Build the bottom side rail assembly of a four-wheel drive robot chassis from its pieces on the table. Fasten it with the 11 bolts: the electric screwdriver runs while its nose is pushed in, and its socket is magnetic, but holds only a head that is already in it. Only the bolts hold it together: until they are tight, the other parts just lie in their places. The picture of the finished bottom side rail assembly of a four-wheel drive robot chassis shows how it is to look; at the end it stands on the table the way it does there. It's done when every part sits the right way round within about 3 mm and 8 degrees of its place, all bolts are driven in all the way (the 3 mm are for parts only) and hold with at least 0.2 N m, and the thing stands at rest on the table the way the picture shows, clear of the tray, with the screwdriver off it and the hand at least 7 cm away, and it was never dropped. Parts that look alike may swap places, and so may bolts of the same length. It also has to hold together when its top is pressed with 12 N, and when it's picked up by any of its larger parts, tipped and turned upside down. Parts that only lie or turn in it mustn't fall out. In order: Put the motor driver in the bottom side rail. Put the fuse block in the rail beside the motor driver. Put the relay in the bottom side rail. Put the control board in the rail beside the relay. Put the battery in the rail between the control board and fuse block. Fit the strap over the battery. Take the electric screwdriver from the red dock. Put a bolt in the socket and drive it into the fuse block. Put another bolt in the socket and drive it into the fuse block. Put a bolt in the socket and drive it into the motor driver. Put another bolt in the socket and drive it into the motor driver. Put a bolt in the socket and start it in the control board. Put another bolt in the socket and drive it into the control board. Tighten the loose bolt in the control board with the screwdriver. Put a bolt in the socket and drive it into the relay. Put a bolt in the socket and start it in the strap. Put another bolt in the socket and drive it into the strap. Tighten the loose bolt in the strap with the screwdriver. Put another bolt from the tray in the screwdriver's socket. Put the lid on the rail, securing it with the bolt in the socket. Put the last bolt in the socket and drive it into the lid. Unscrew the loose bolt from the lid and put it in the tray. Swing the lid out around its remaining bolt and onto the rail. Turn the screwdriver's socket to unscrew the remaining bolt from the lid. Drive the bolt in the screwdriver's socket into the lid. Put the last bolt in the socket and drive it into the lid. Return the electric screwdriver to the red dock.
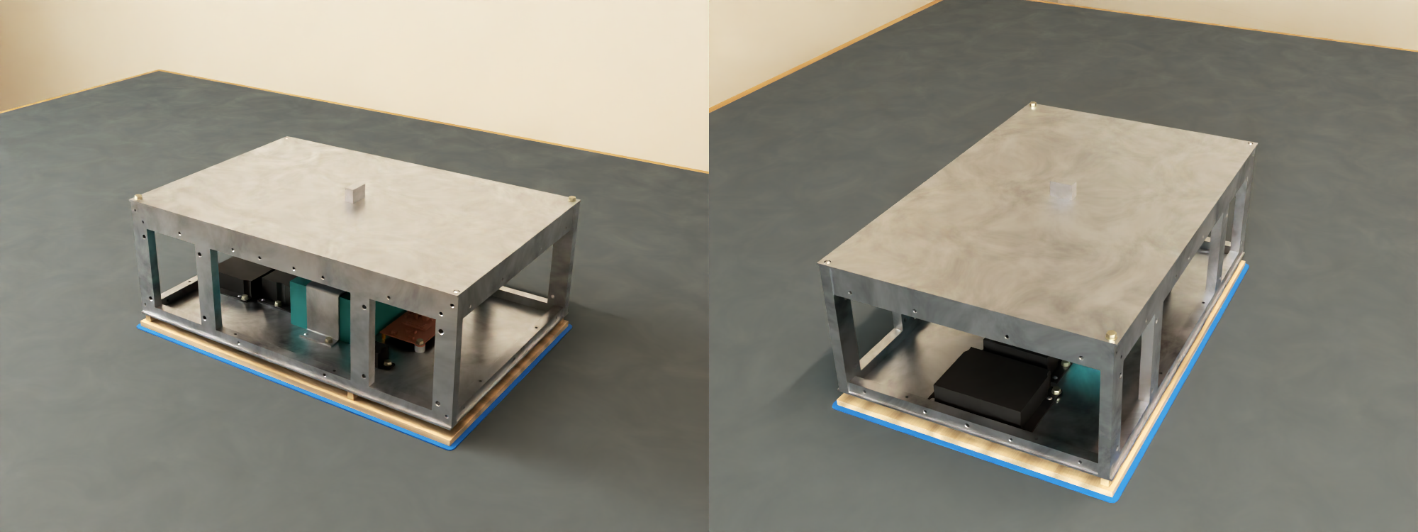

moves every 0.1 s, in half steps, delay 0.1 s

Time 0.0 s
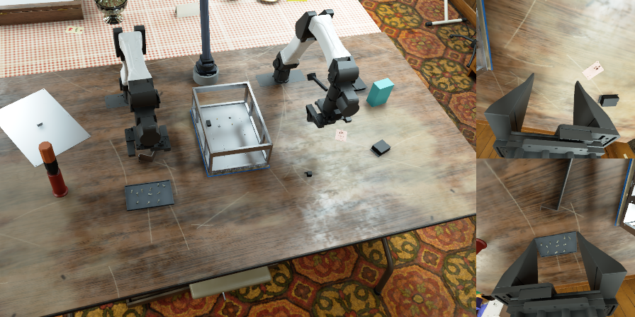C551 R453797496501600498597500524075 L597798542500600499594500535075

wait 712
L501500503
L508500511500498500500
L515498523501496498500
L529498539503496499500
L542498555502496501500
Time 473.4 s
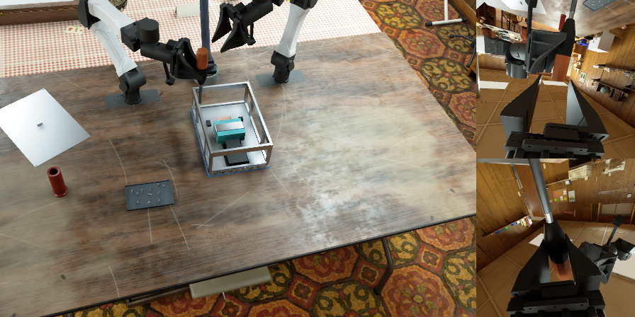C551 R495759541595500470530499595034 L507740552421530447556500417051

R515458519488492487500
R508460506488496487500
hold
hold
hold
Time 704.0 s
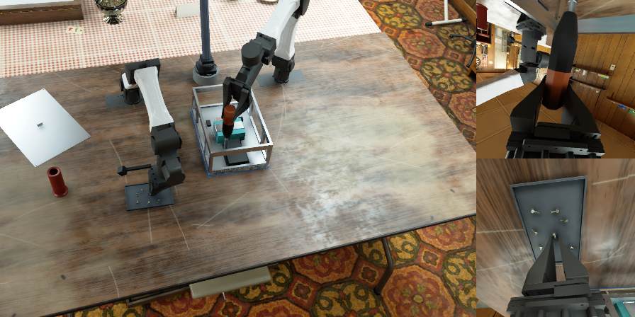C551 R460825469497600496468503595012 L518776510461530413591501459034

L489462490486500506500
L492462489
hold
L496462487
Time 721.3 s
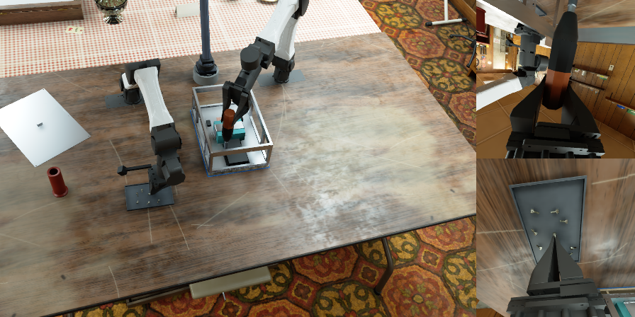C551 R460825469497600496468503595002 L518780510462530413592501460034

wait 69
L524612559547502477500
L519584543536502482500
L510552525523502489500
L503524513513502493500
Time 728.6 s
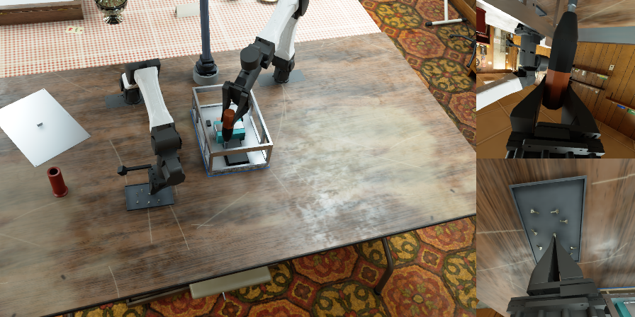C551 R460825469497600496468503595002 L518780510462530413592500460034

L498504504504502497500
L496484496495502502500
R500500500 L492466489488502505500
R502496501 L490458488487502507500
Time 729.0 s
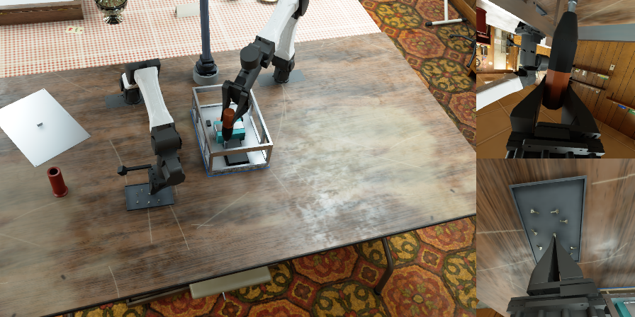C551 R460825469497600496468503595002 L518779510462530413592500460034

R500492504 L490454488
R500484513498504499500 L489440490
R501476525498510499500 L490424493
R501472543496516498500 L491402500486502511500
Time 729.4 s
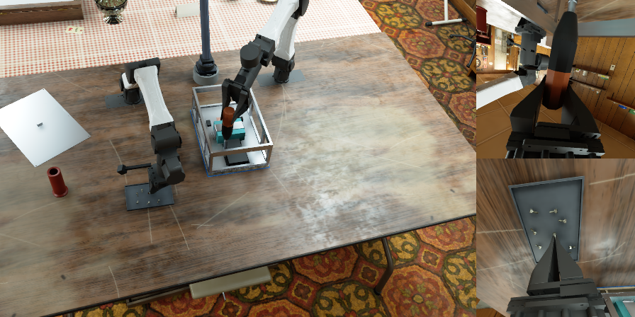C551 R460824470497600496469503595002 L517777510461531413591500459034

R501474556497522496500 L488384510487502513500
R494478564496530494500 L484374519487502518500
R486486567496536494500 L477374524484502523500
R478492565499538493500 L463382528481502529500
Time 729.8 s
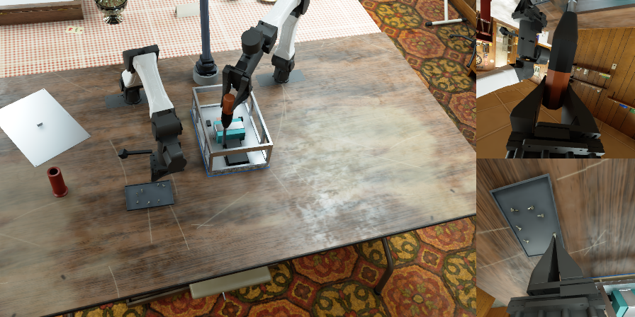C551 R460819480499600495482505598002 L516764513460530413591503459034

R474494561502540492500 L448392532477502533500
R475496554505540491500 L435410532473504536500
R471500548505542491500 L427424528469504540500
R472502542505542491500 L427444528465504538500
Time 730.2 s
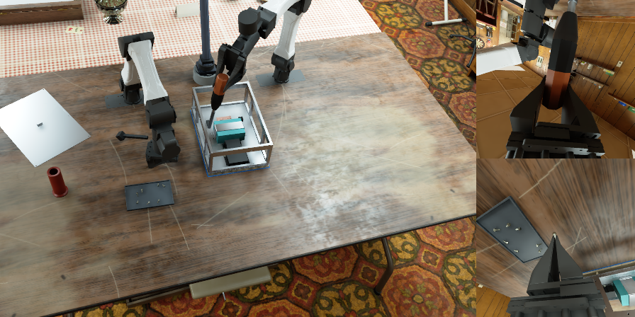C551 R456818491503600495508504600002 L507751519455519413589513457034

R472504537505540491500 L434460529463504537500
R474504534507540490500 L447476529465502534500
R477504533507540490500 L459486528469502529500
R481504533509540491500 L471486521474502525500
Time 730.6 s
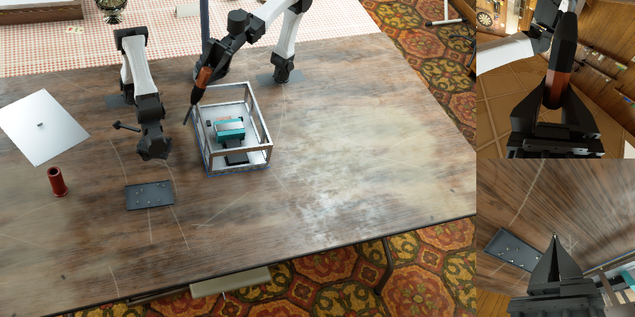C551 R450819498508600498534499594002 L494753525451499413585519451034

R483506534509540491500 L478482513478502520500
R486506531510540489500 L486474506
R487504529510540489500 L493466501
R488504528512540490500 L496460498
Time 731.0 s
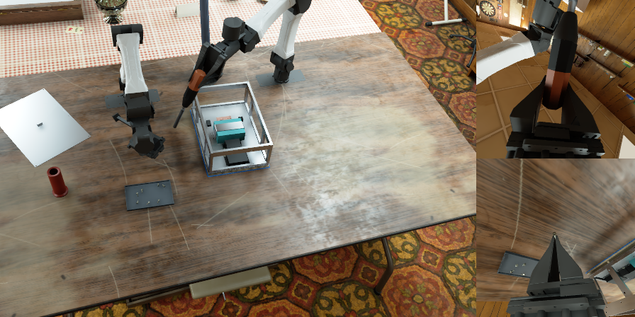C551 R446820504514599501557491582002 L490758527450491414584520449034

R491504527512538490500
R494502526512538490500
R495498527512538490500
R497496528514538489500
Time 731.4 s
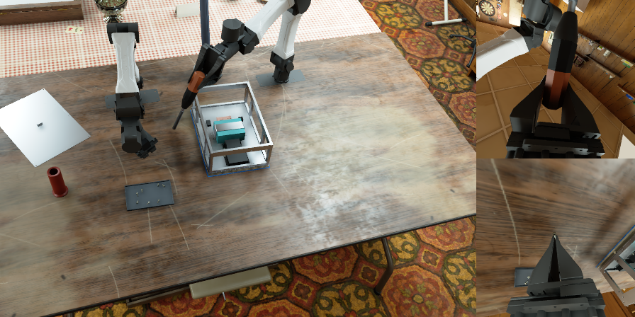C551 R444820509522598504574481564002 L490759527450491414584520449034

R498496526514538489500
R502496523514538489500
R505496521514538489500
R506496519516538490500
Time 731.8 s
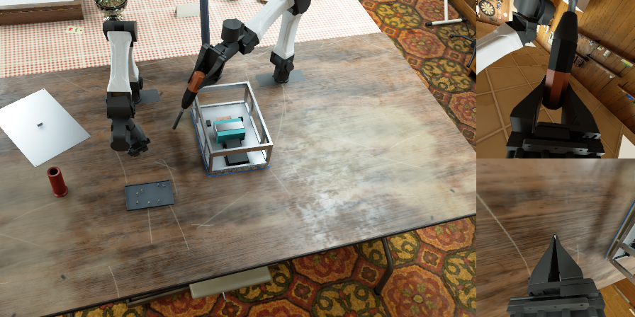C551 R443820513529596506585471545002 L490759527450491414584520449034

R507494517517538488500
R507492517517536488500
R510492516519536489500
R511490514519536489500
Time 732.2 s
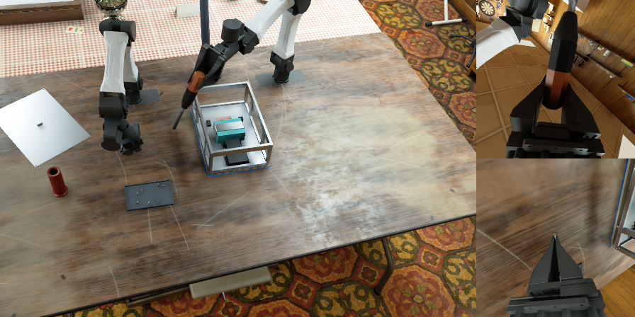C551 R444819517539592508590460517002 L490759527450491414584520449034

R512490513519536489500
R512488513522534488500
R512486511522534488500
R514484507523534489500
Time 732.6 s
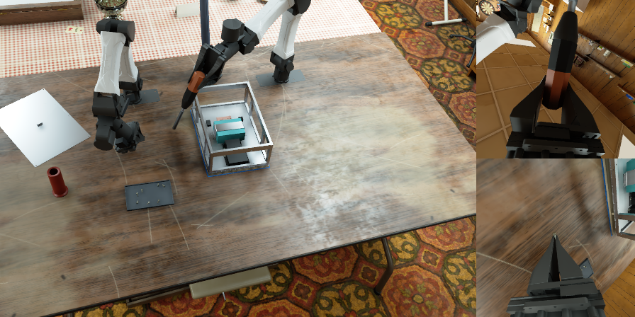C551 R446817520548587510588453491002 L490759527450491414584520449034

R515482505523534489500
R518482505524532488500
R519480503526532488500
R521480502526532488500
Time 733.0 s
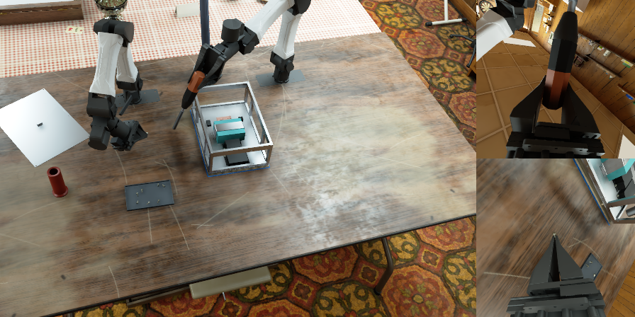C551 R448814521557582511579450465002 L490759527450491414584520449034

R524480501526530488500
R524480501528530489500
R525478499530528490500
R526480497530528488500
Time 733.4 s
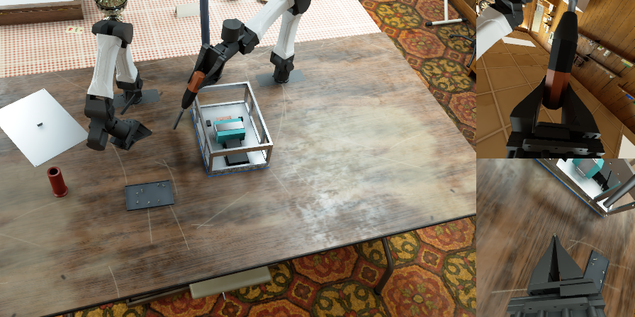C551 R452811521565575513566452442002 L490759527450491414584520449034

R525480495532528489500
R528480494533526492500
R531478491535524493500
R538480490534522495500
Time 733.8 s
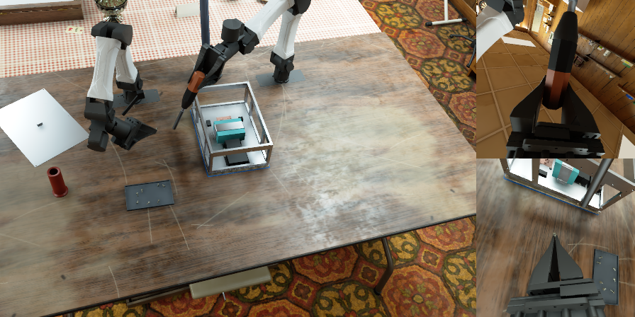C551 R457807520573567515551462423002 L490759527450491414584520449034

R542484488536520496500
R543488486532518498500
R541490485528516503500
R536492487521512504500
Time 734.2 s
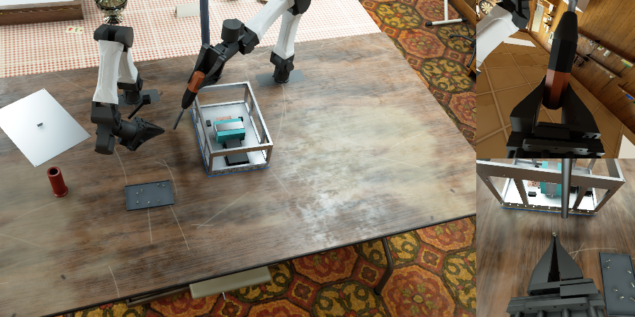C551 R464804518577560520539479410002 L490759527450491414584520449034

R529496488514508503500
hold
hold
hold
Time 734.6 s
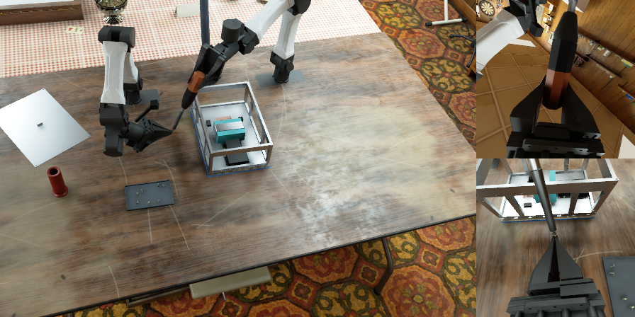C551 R470803516577560522534490407002 L490759527450491414584520449034

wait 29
R501496498
R500494500
R502492501
R504492502
R502492501
